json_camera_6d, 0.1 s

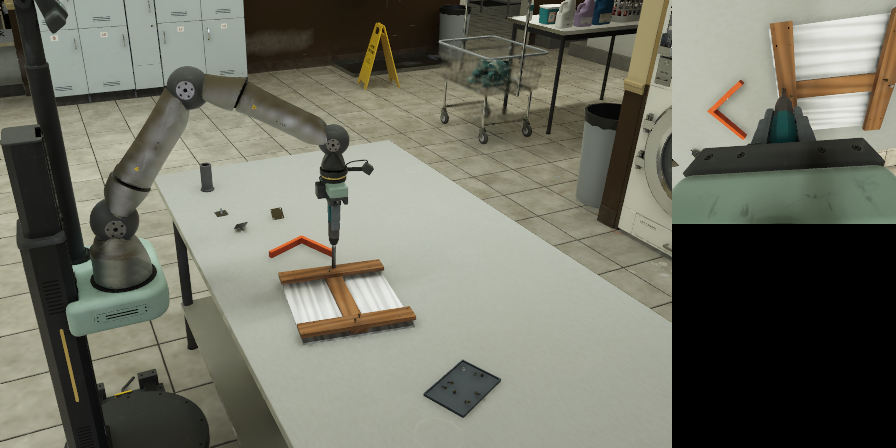R -5 -4 1676, 0 89 45, 24 44 -86, 27. Base. Camera 919, 0 -89 -45
{"arm": {"position": [-0.005, -0.004, 1.676], "rotation": [0.970, -0.112, 0.215, 0.243, 0.440, -0.865], "gripper": 0.027}, "base": [0.000, 0.000, 0.000]}

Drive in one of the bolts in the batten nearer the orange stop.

{"arm": {"position": [-0.005, 0.001, 1.678], "rotation": [0.970, -0.110, 0.216, 0.242, 0.440, -0.865], "gripper": 0.001}, "base": [0.000, 0.000, 0.000]}
